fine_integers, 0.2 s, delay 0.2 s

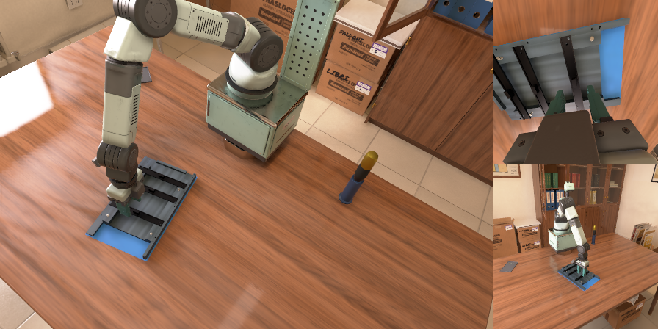R 478 -87 820, 0 0 -100, 97 24 0, 44. Camera 781 397 1703, -56 -28 -78, -57 81 12
47838,-8699,82024,19295,24737,-37,4388

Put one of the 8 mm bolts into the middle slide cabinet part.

47392,-9195,82584,20261,24268,272,4388
